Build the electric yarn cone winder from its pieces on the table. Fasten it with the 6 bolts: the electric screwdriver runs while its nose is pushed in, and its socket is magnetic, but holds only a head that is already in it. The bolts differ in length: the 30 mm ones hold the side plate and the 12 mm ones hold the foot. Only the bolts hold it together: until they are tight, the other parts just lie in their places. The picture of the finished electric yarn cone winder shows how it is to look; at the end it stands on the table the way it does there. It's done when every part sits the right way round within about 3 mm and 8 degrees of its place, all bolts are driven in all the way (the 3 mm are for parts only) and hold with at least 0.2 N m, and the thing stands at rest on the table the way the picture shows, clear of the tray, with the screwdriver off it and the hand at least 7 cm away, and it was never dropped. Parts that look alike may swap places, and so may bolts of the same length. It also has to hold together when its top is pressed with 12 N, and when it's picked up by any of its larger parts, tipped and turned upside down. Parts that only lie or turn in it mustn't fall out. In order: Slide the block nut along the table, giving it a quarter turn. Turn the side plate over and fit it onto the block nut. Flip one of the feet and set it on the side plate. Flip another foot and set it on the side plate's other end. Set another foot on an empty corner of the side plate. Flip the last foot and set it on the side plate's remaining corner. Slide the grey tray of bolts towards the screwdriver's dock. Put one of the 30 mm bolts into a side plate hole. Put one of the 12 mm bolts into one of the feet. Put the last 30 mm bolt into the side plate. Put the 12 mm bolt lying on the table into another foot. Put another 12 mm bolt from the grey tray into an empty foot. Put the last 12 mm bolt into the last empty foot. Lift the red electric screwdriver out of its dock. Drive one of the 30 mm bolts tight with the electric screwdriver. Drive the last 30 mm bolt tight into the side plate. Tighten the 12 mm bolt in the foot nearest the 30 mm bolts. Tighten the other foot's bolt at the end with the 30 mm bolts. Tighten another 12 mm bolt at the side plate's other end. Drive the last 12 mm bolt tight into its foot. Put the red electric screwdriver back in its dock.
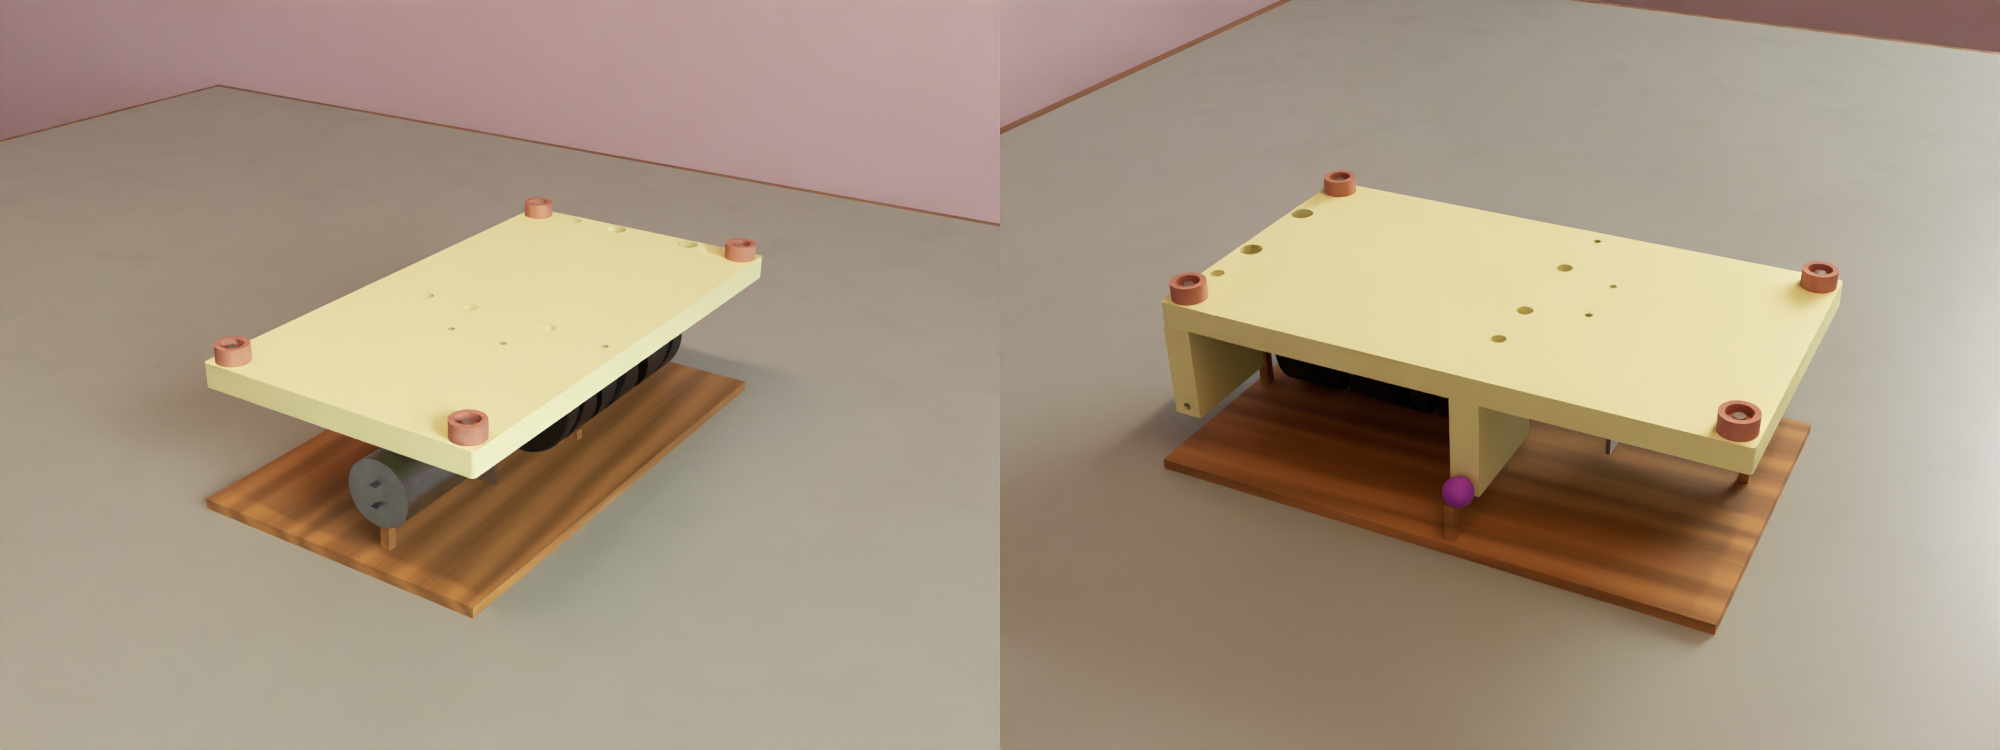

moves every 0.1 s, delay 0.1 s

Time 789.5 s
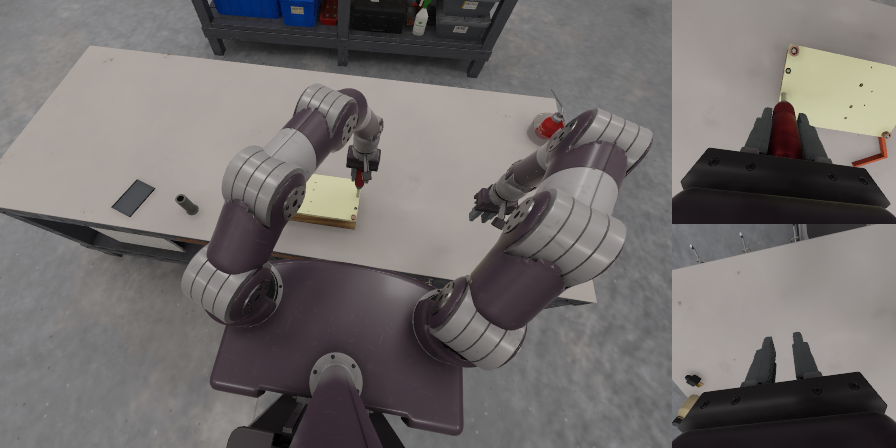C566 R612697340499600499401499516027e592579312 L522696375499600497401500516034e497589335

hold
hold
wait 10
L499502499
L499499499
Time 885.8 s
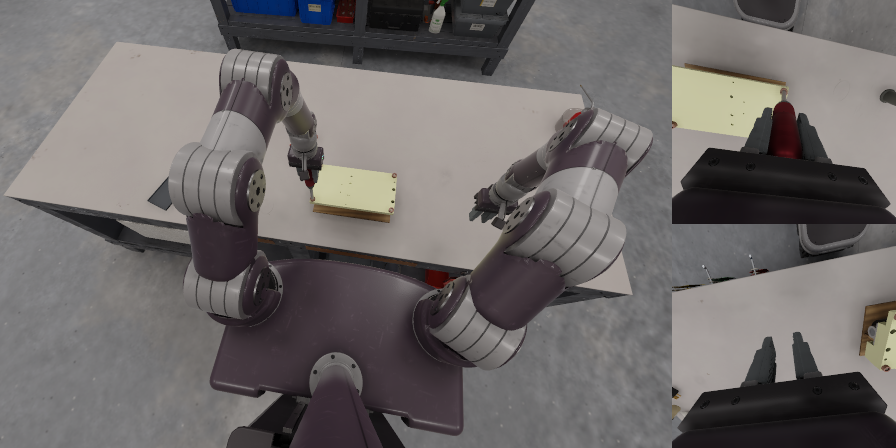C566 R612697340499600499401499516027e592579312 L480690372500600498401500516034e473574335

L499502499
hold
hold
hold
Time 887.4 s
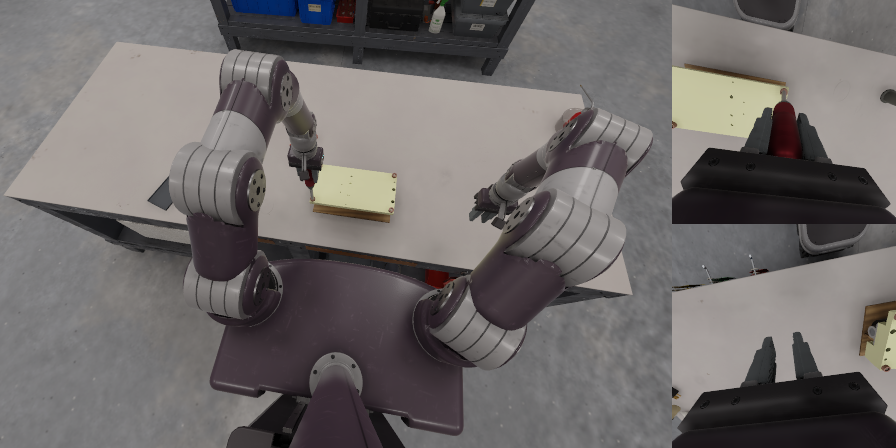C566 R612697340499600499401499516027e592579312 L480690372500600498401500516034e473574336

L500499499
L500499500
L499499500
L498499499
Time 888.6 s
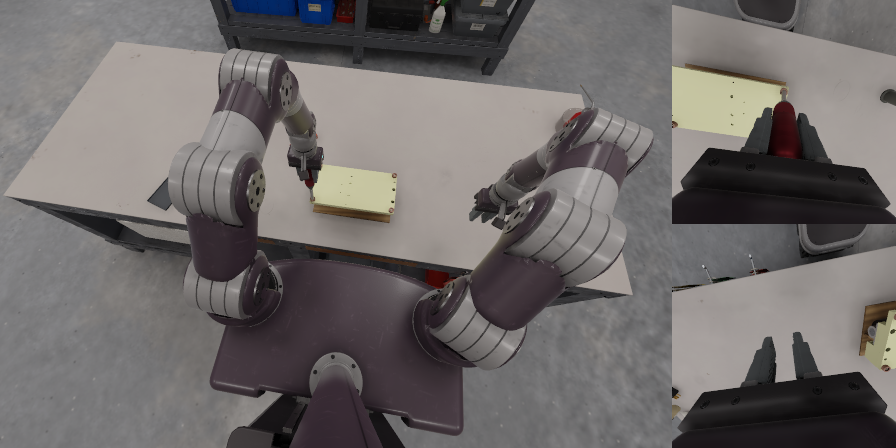C566 R612697340499600499401499516027e593579311 L480690372500600498401500516034e472574335

hold
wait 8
L500500499
L500501499
L499502499
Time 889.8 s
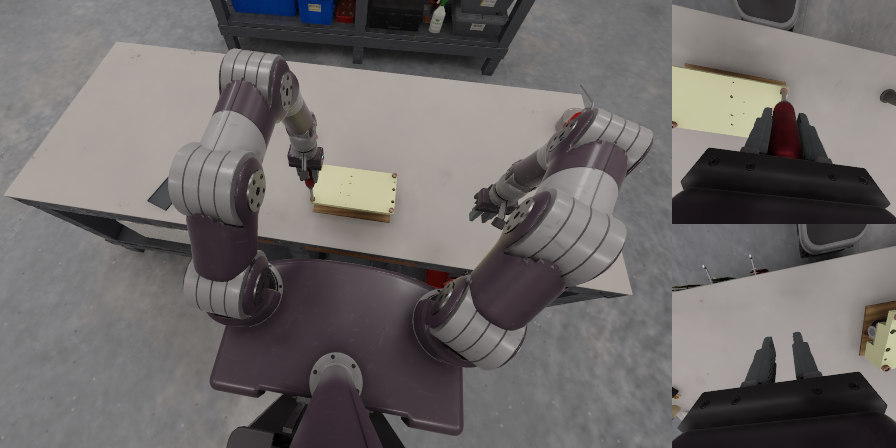C566 R612697340499600499401499516027e592579312 L480690372500600498401500516034e473574335

L499502499
hold
hold
L499502499
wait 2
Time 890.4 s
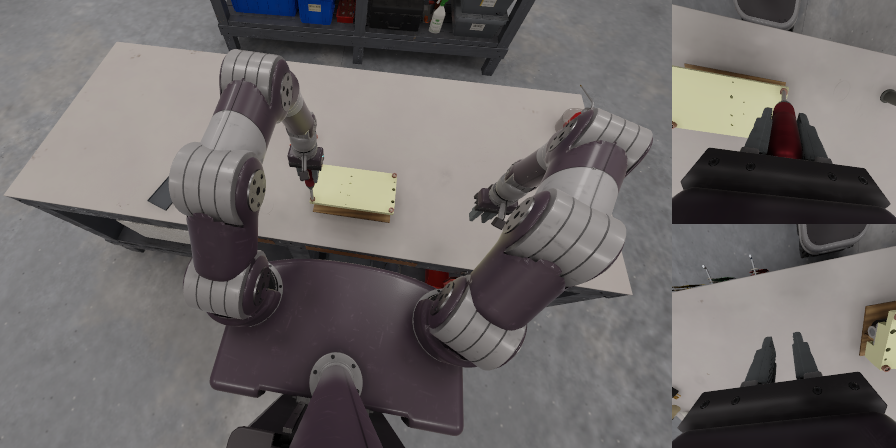C566 R612697340499600499401499516027e592579312 L480690372500600498401500516034e473574336

hold
hold
L500502499
hold
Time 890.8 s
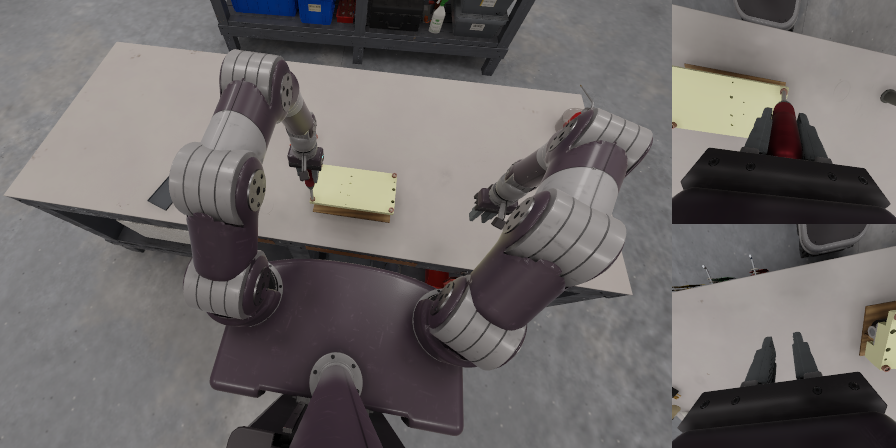C566 R612697340499600499401499516027e592579312 L480690372500600498401500516034e472574336

hold
hold
hold
hold
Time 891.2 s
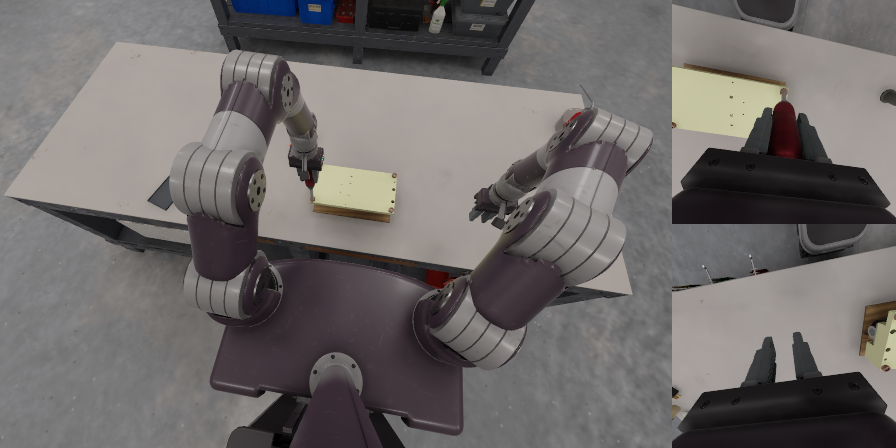C566 R612697340499600499401499516027e592579312 L480690372500600498401500516034e473574336

hold
hold
hold
hold
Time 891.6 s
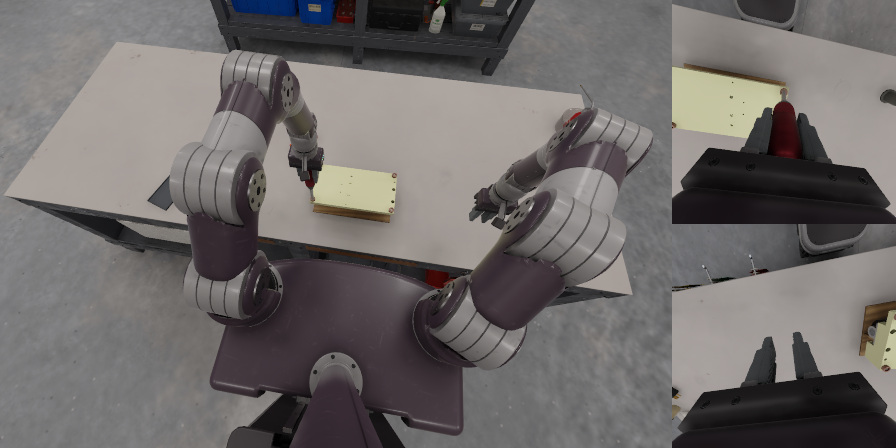C566 R612697340499600499401499516027e592579312 L480690372500600498401500516034e473574336

hold
L499502499
hold
L499503499
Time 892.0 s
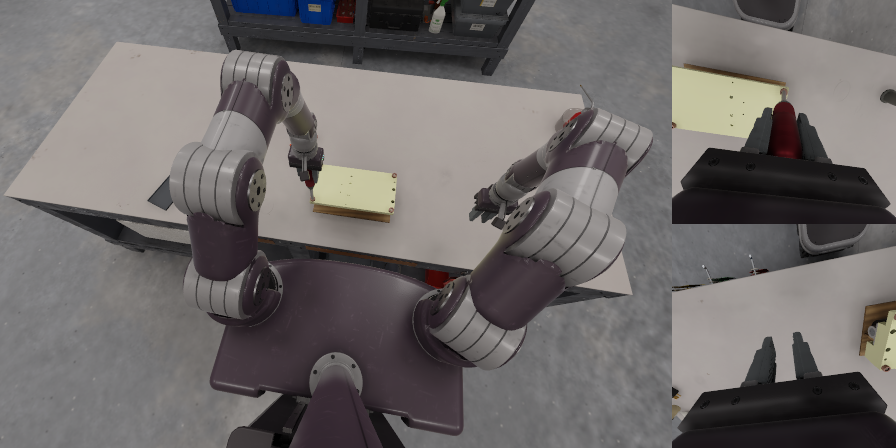C566 R612697340499600499401499516027e592579312 L480691372500600498401500516034e473575336

hold
hold
hold
L499503499
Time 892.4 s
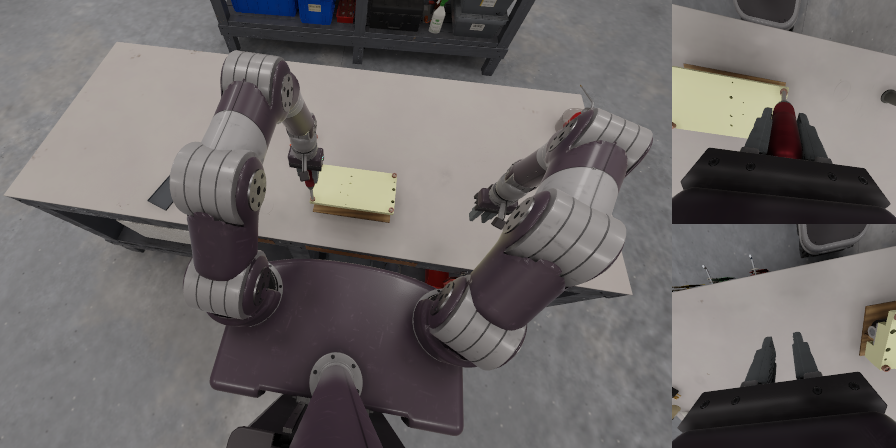C566 R612697340499600499401499516027e592579312 L480691372500600498401500516034e473575336

hold
hold
L499503499
hold
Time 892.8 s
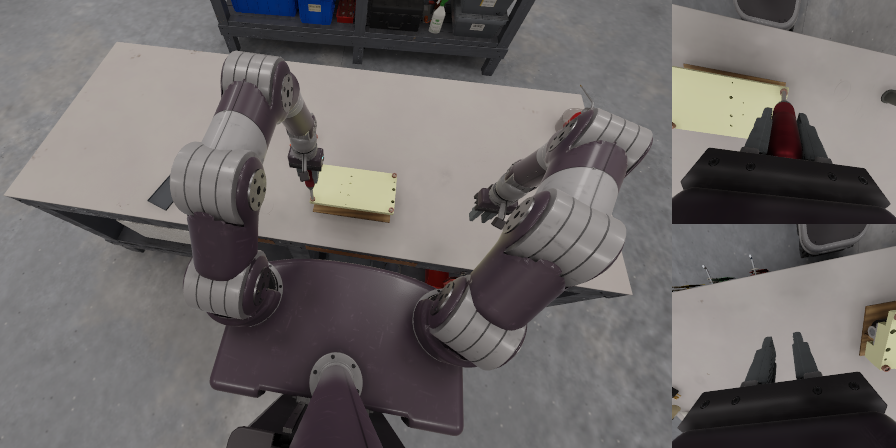C566 R612697340499600499401499516027e592579312 L480691372500600498401500516034e473575336

hold
hold
L499503499
hold
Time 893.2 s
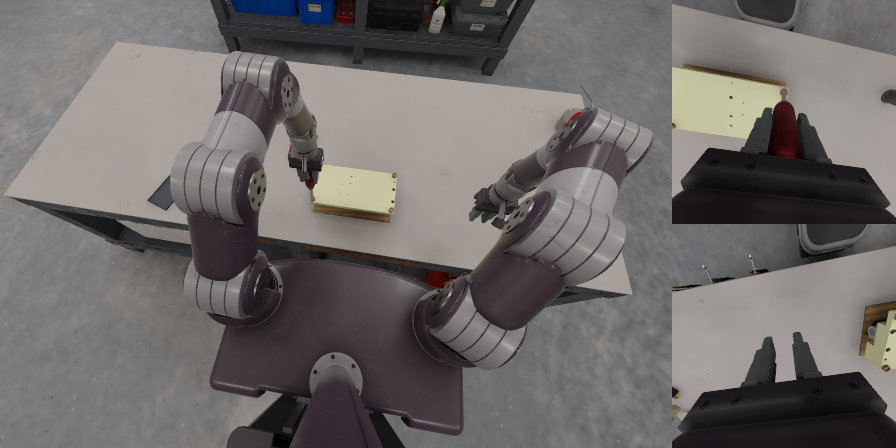C566 R612697340499600499401499516027e592579312 L480691372500600498401500516034e473575336

hold
L500503499
hold
L499503499
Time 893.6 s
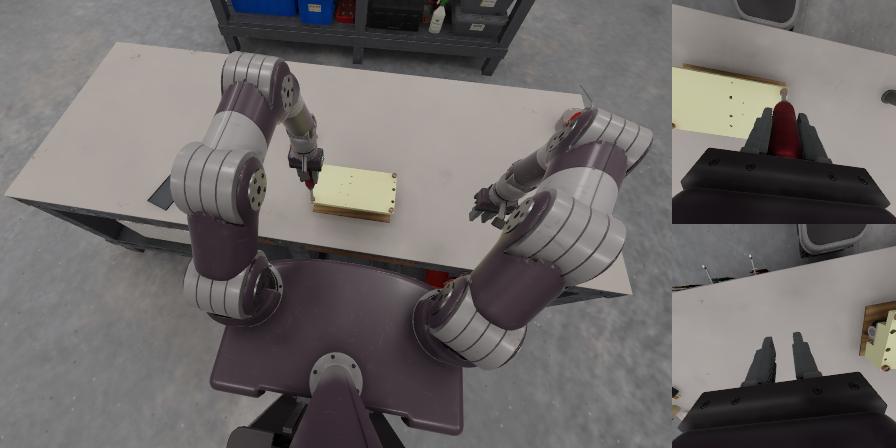C566 R612697340499600499401499516027e592579312 L480691372500600498401500516034e473575336

L499503499
hold
hold
hold
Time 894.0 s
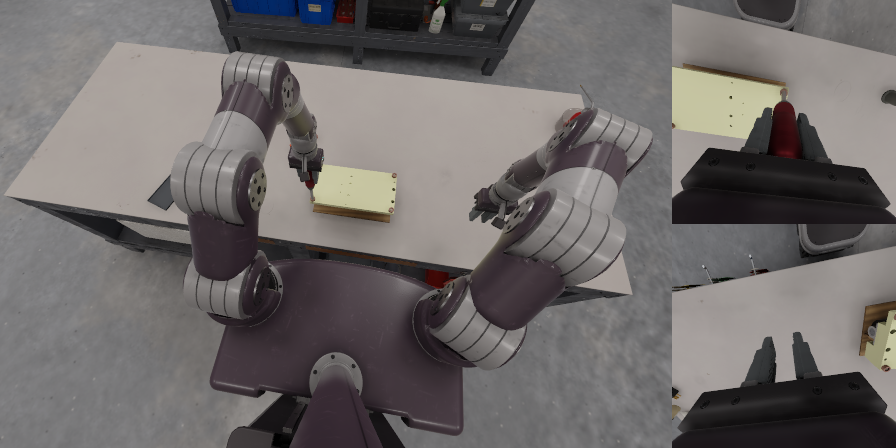C566 R612697340499600499401499516027e592579312 L480692372500600498401500516034e473575336

hold
L499504499
hold
L499503499
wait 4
L499504499
hold
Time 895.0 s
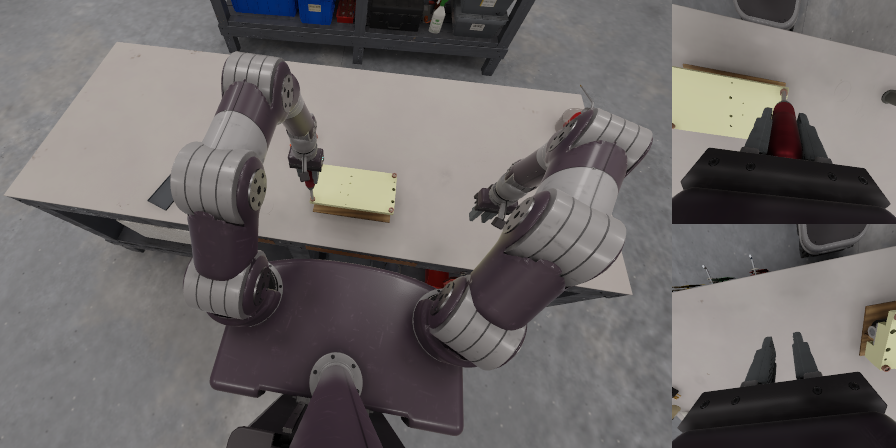C566 R612697340499600499401499516027e592579312 L480692372500600498401500516034e473575336

hold
L499503499
hold
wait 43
L499500499
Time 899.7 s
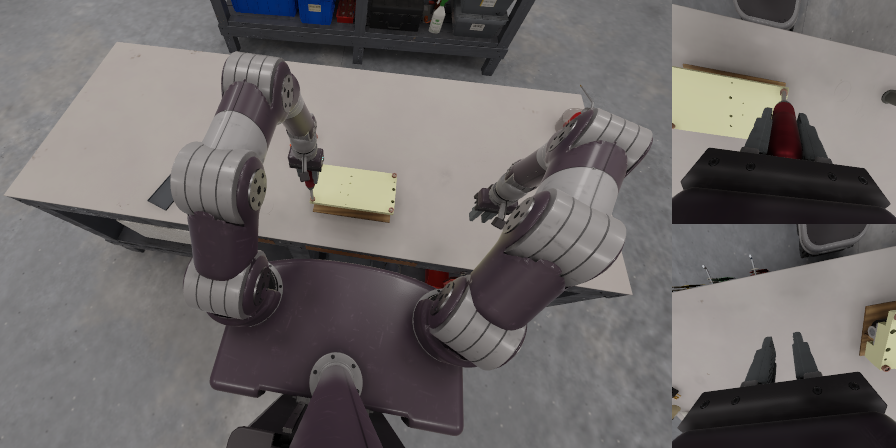C566 R612697340499600499401499516027e592579312 L480692372500600498401500516034e473575336

L499495499
L498488499
L495482499
L480481500
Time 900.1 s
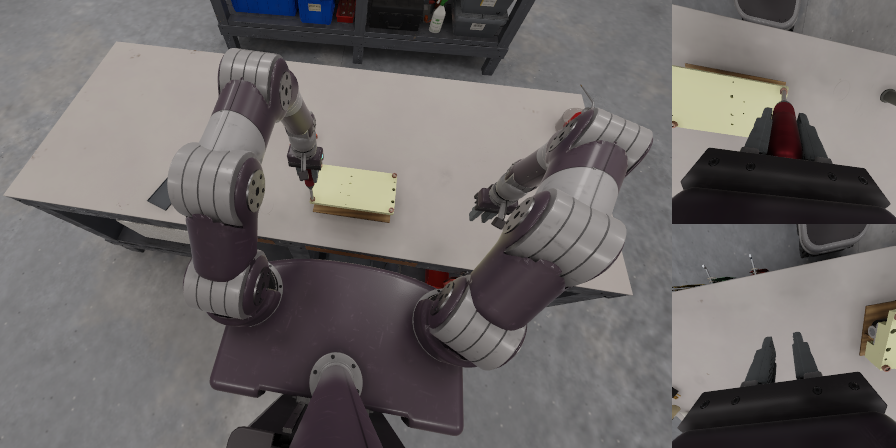C566 R612697340499600499401499516027e592579311 L480688372500600498401500516034e472573335

L464488501
L453494503
L448496505
L447498506
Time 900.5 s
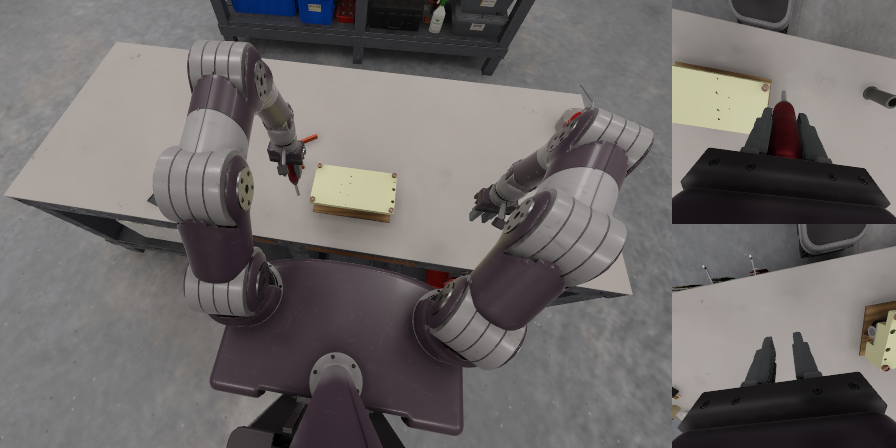C566 R612697340499600499401499516027e592579312 L465684373501600498401501516034e464569334

L448498505
L448498504
L448498503
L448498504
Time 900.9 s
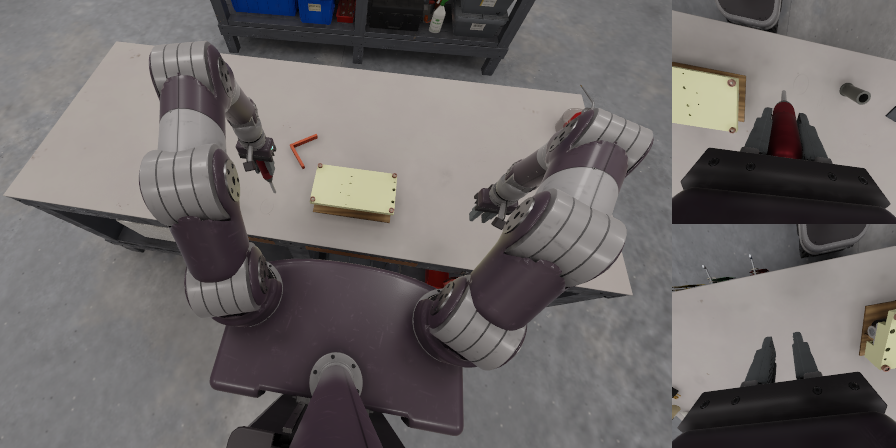C566 R612697340499600499401499516027e593579311 L444684375501600498401502516034e451570334

L448497504
L449498504
L449498504
L448498504
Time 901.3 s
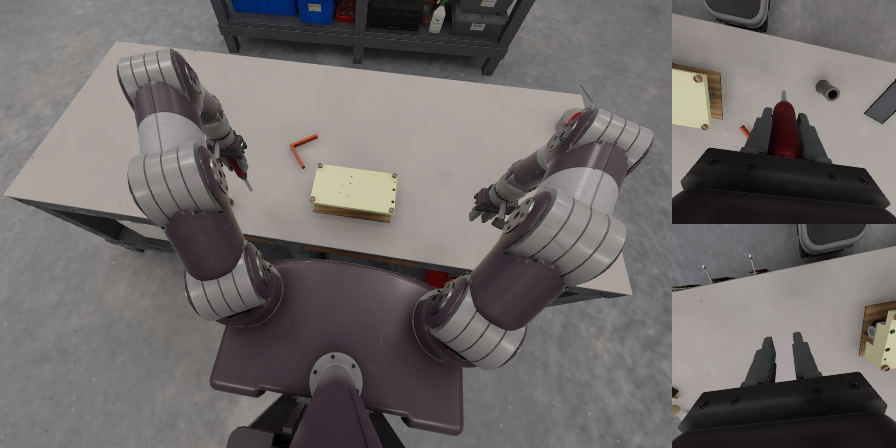C566 R612697340499600499401499516027e593579311 L423684377501600498401502516034e439574334

L448497504
L448497504
L450498504
L463503503
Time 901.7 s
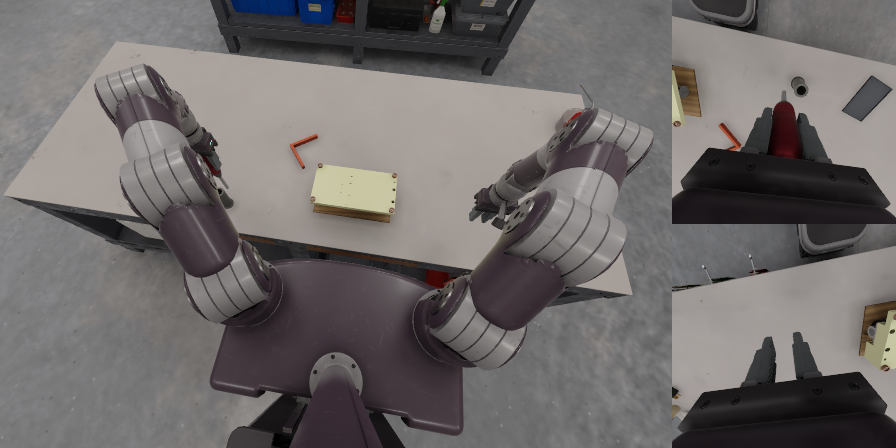C566 R612697340499600499401499516027e593579311 L401683379502600498401502516034e427579334

L478508501
L491507500
hold
hold
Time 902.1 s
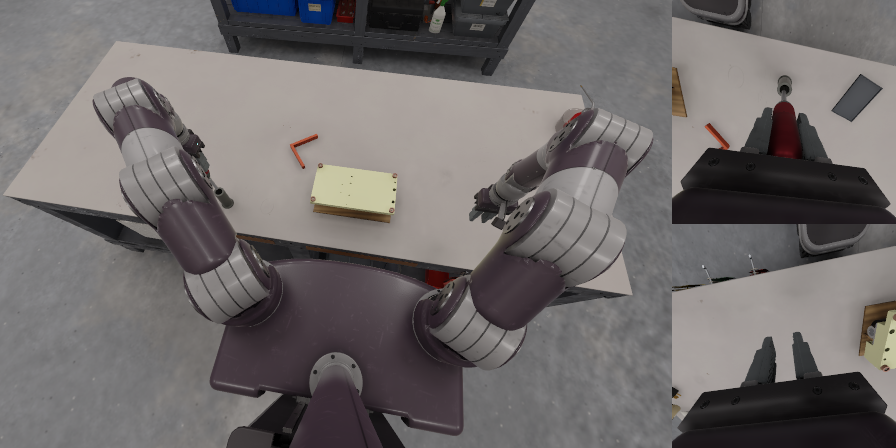C566 R613697340499600499401499516027e593579311 L393687380501600498401501516034e421586334

hold
hold
hold
hold
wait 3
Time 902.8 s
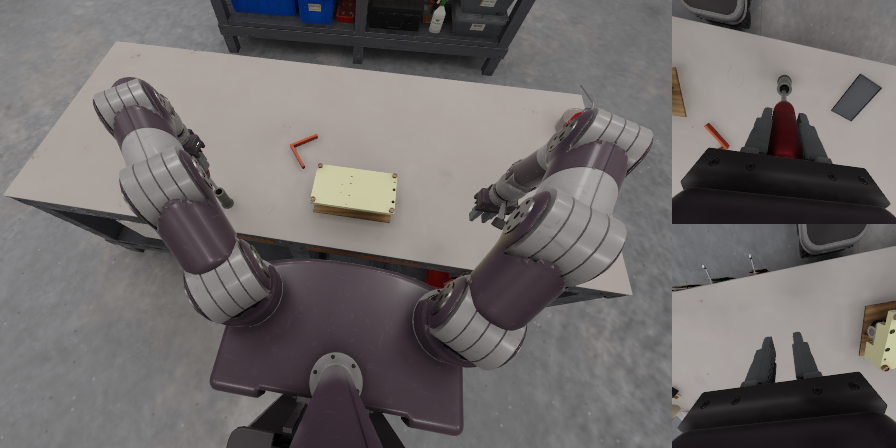C566 R612697340499600499401499516027e593579311 L393687380501600498401501516034e421586334

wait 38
L500500499
L500504499
L500510498
L499517498
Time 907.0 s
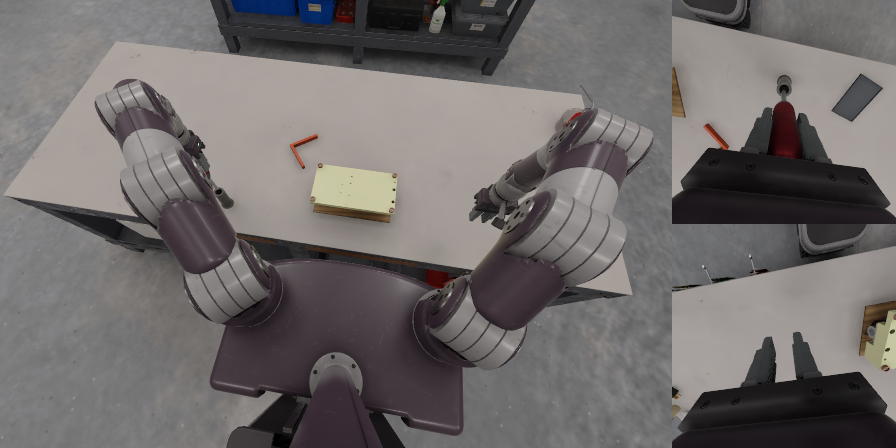C566 R612697340499600499401499516027e593579311 L392688380501600498401501516034e421587334

L499521498
L500524498
L501526498
L501526499
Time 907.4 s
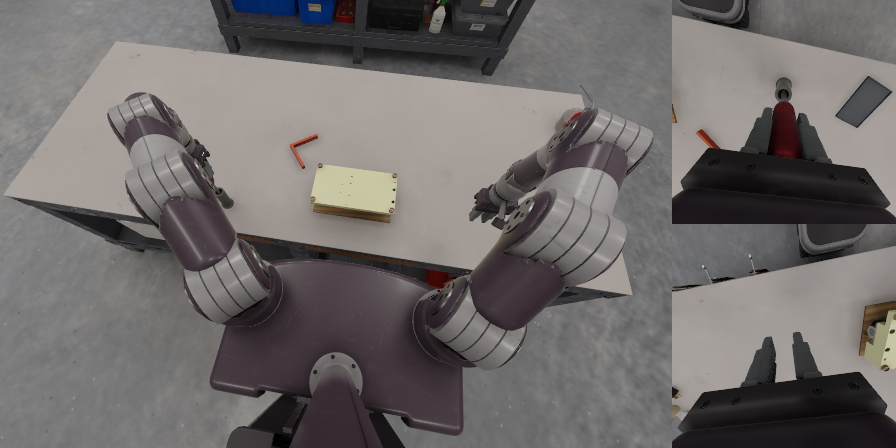C566 R612697340499600499401499516027e593579311 L392700380501600498401501516034e419597336

L501523499
L501516499
L501509498
hold
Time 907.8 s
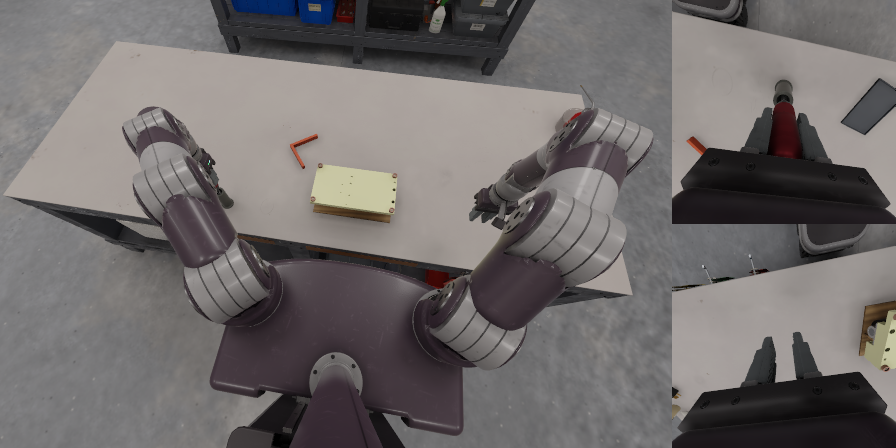C566 R612697340499600499401499516027e593579311 L392708380501600498401501516034e419603336

hold
hold
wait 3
L501499499
L501501499
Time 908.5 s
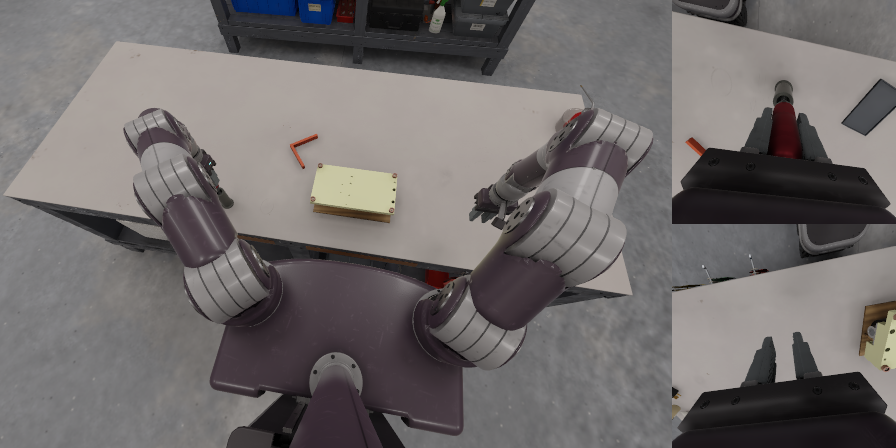C566 R612697340499600499401499516027e593579311 L392709380501600498401501516034e419604337

L501502499
L500503499
L500503499
L501503499
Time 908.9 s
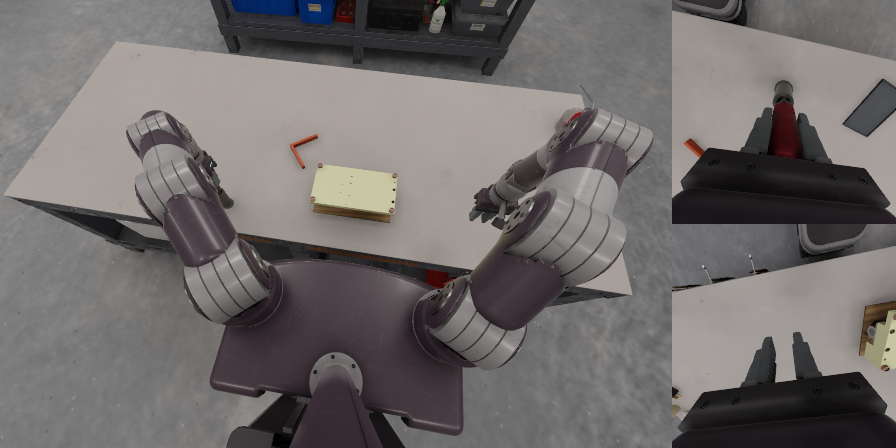C566 R612697340499600499401499516027e593579311 L392711380501600498401501516034e419606337

L501502500
L501502499
L500503499
L500503499
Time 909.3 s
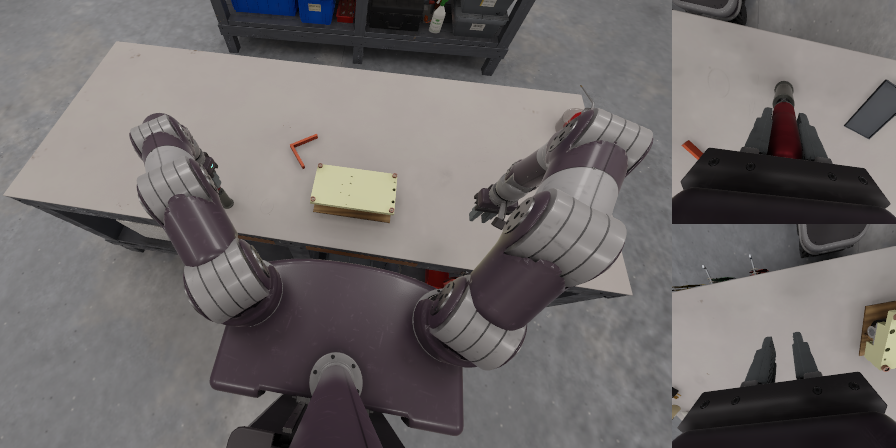C566 R612697340499600499401499516027e593579311 L392712380501600498401501516034e419608337

L500503500
L500504500501500501500
L500497500
L499495500501500500500
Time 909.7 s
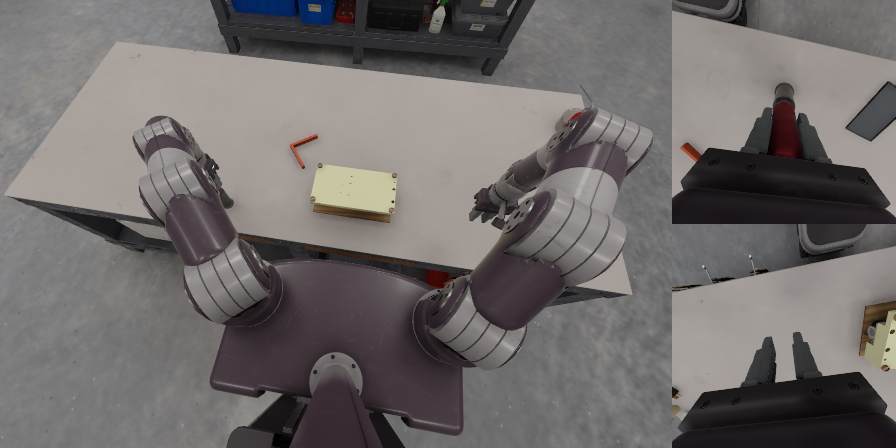C566 R612697340499600499401499516027e593579312 L392714380501600498401501516034e419610338

hold
hold
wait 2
L500498500
hold
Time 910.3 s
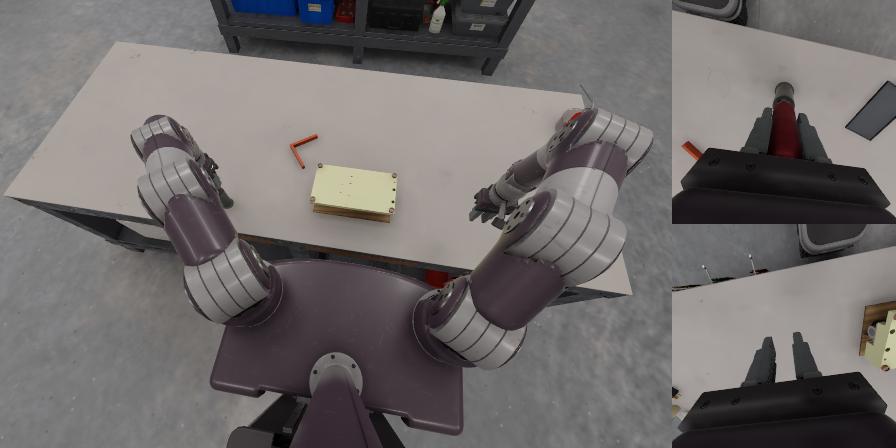C566 R612697340499600499401499516027e593579311 L392713380502600498401502516034e419609337

hold
L500499500501500501522
hold
hold
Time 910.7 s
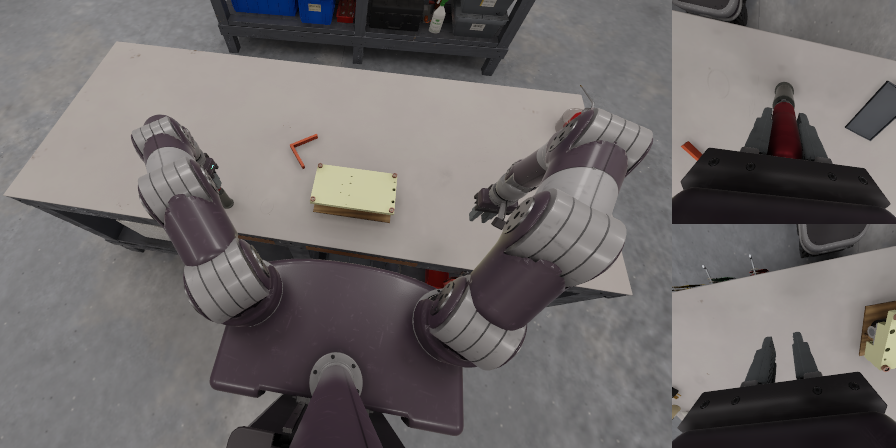C566 R612697340499600499401499516027e593579312 L392713380501600498401501516042e419609337

hold
L500497498
L500493498
L500487499
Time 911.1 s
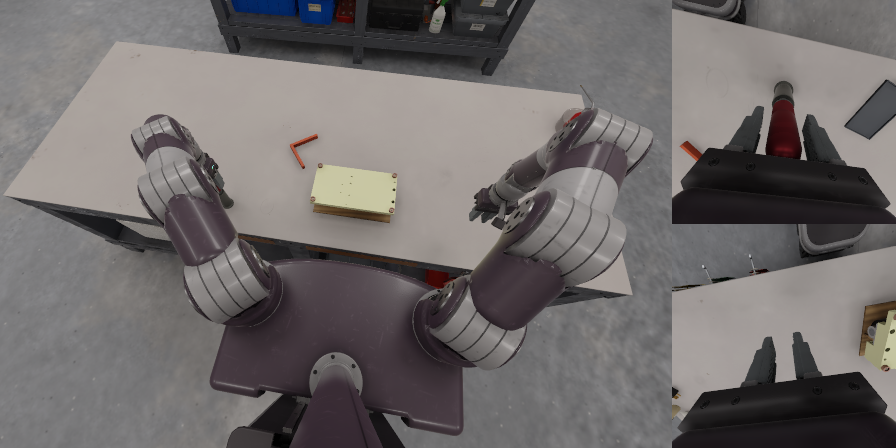C566 R612697340499600499401499516027e593579311 L392713380501600498401501516056e419608337

L501478499
L501470499
L501466498
L500465498
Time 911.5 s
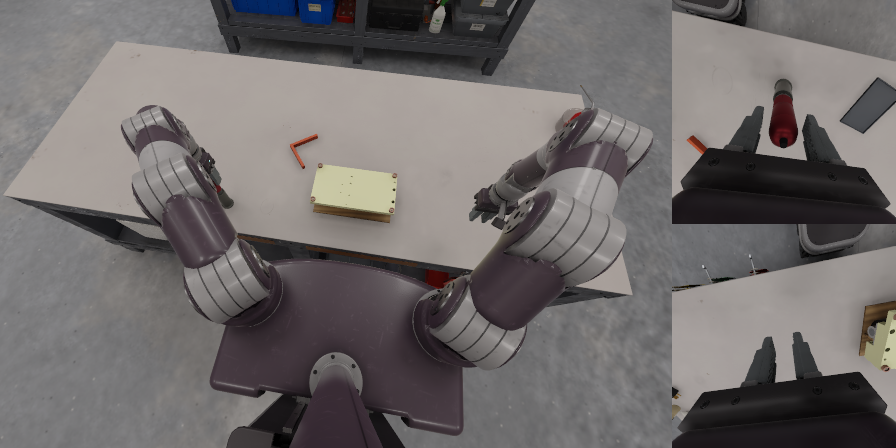C566 R612697340499600499401499516027e593579311 L392705380500600499401501516056e419601336

L500466499
L501470499
L501479499
L500487499
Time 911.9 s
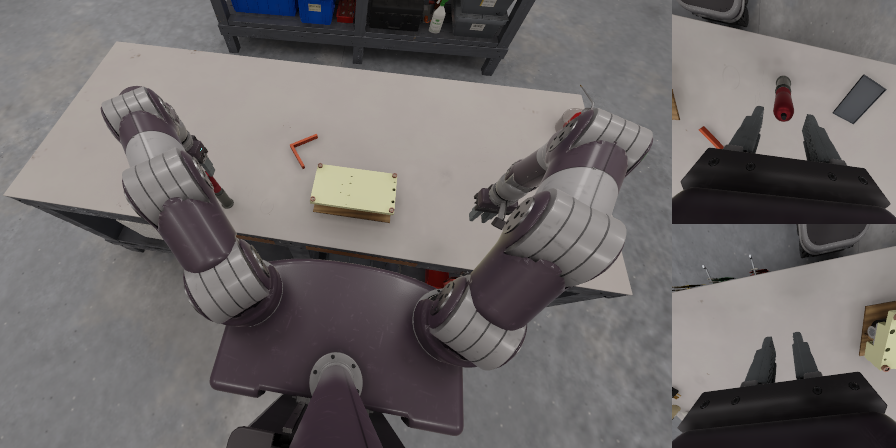C566 R612697340499600499401499516027e593579312 L392691380500600499401501516056e420589335

hold
hold
hold
hold
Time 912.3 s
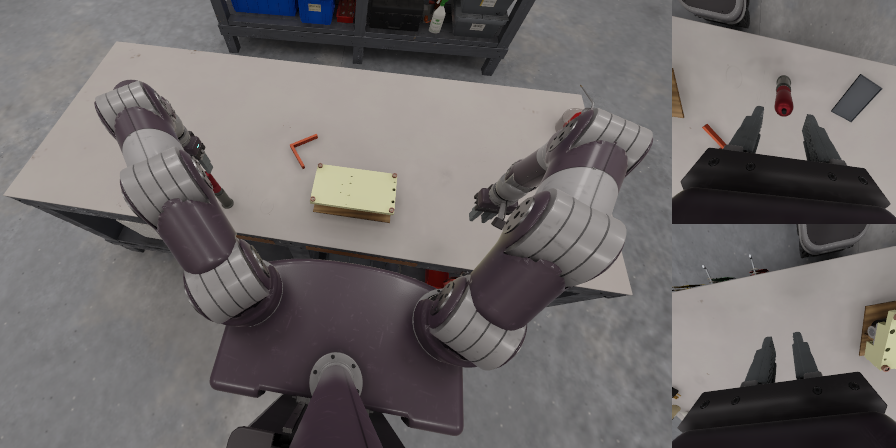C566 R612697340499600499401499516027e593579311 L392688380501600498401501516056e421587334

hold
hold
hold
hold
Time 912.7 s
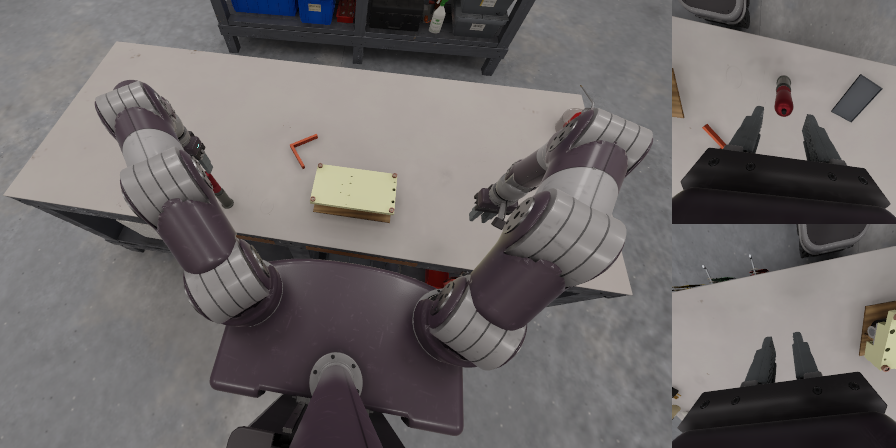C566 R612697340499600499401499516027e593579311 L392688380501600498401501516056e421587334

hold
hold
hold
hold
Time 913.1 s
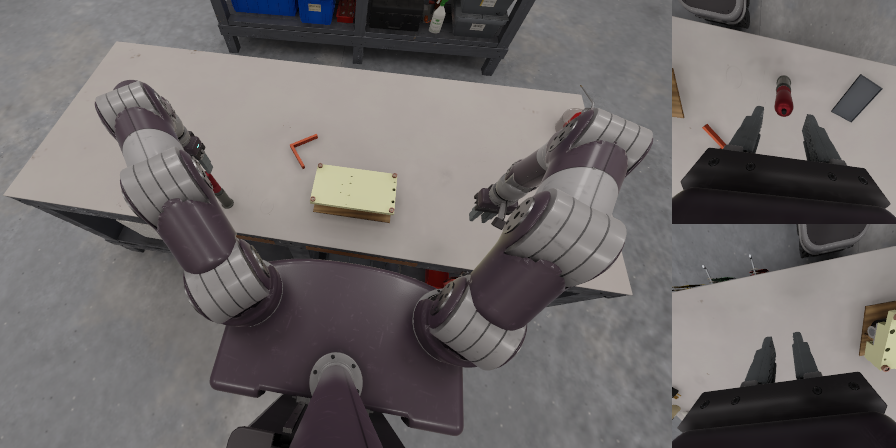C566 R612697340499600499401499516027e593579311 L392688380501600498401501516056e421587334

done
